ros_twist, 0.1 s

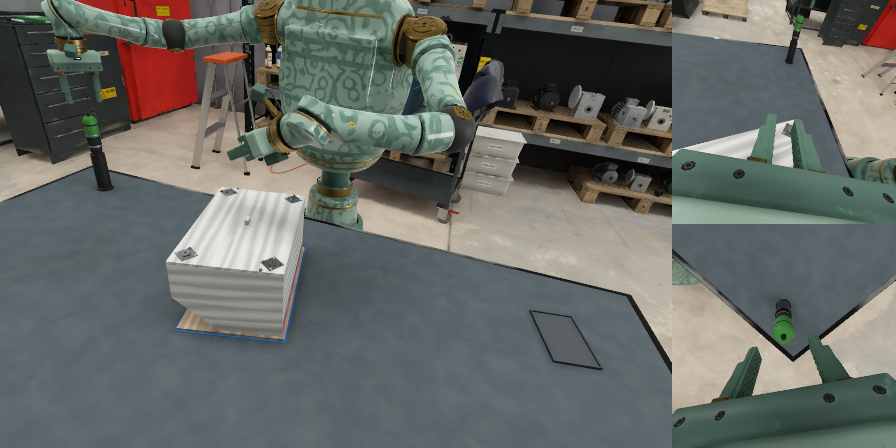R 486 -551 277, 0 -1 -100, 96 -28 1, 59. L 504 49 288, 0 -87 -50, -100 0 0, 20. Base. Camera 1044 589 574, -76 -41 -51, -52 85 10

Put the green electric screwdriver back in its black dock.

right_twist: {linear: {x: 0.003, y: -0.001, z: 0.061}, angular: {x: 0.00, y: 0.00, z: 0.00}}
right_gripper: {position: 0.059}
left_twist: {linear: {x: 0.000, y: 0.000, z: 0.000}, angular: {x: 0.00, y: 0.00, z: 0.00}}
left_gripper: {position: 0.020}
cmd_vel: {linear: {x: 0.000, y: 0.000}, angular: {z: 0.00}}
